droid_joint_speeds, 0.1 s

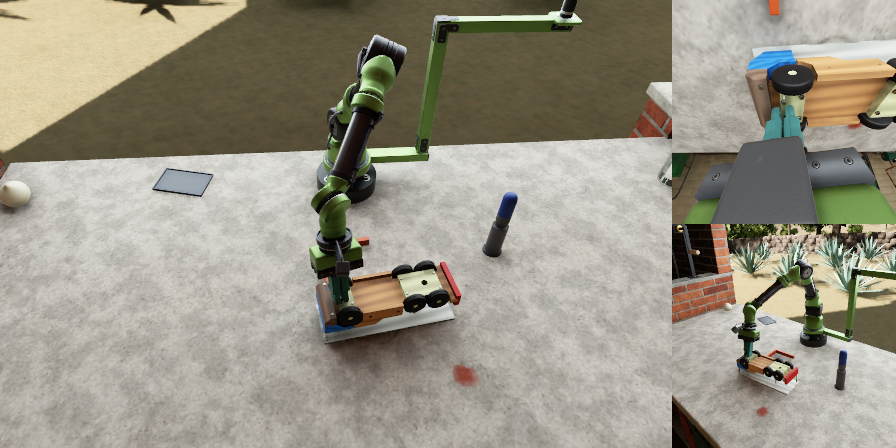R joints -21 31 -40 102 24 53 112, 468 -57 867, 25 7 -97, -28 96 0, 7. Camera 1060 -115 1685, -70 6 -71, 7 100 1

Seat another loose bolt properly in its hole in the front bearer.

[0.00, 0.00, 0.00, 0.00, 0.00, 0.00, 0.00, 1.00]
